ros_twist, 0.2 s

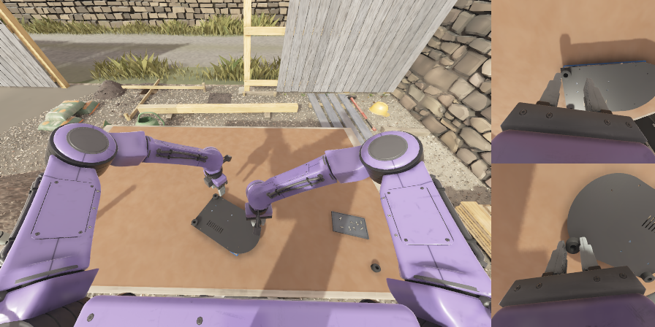R 384 -43 89, -5 -4 -100, -10 99 -4, 27. L 521 135 111, 0 0 -100, -70 -71 0, 44. Base. Camera 127 2 772, 64 1 -77, 2 -100 0

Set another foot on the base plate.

right_twist: {linear: {x: 0.028, y: 0.047, z: -0.071}, angular: {x: 0.05, y: -0.12, z: -0.18}}
right_gripper: {position: 0.018}
left_twist: {linear: {x: 0.000, y: 0.000, z: 0.000}, angular: {x: 0.00, y: 0.00, z: 0.00}}
left_gripper: {position: 0.044}
cmd_vel: {linear: {x: 0.000, y: 0.000}, angular: {z: 0.00}}
